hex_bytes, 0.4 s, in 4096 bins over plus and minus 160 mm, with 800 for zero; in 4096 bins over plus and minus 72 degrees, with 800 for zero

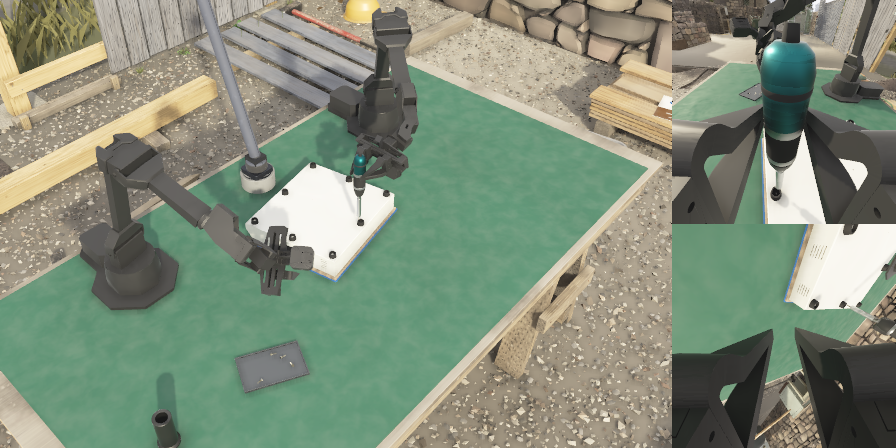R -103 1126 1085, 47 75 47, 10 -57 81, 20. L 43 1043 1320, -66 23 -71, -73 -1 68, 31. Camera 1271, -1 67 74, 100 1 0

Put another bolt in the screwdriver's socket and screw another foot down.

7CD3D372996C98C53AB3C7FA8007FF800800800987
